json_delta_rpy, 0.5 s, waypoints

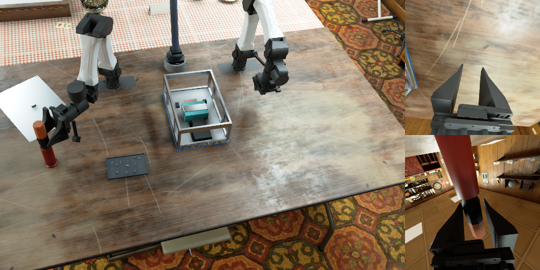R 429 -584 891, 61 -79 0, 79 61 1, 47. L 292 299 846, 0 0 -100, 0 100 0, 39. Camera 1401 -410 2071, -58 25 -78, 29 95 9

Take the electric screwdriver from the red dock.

{"right": {"position": {"x": -1.1, "y": -1.0, "z": 0.0}, "rotation": {"roll": -0.2, "pitch": -0.1, "yaw": -0.3}, "grip": 0.32}, "left": {"position": {"x": 0.0, "y": -0.4, "z": 0.8}, "rotation": {"roll": -0.1, "pitch": -0.2, "yaw": 0.0}}}
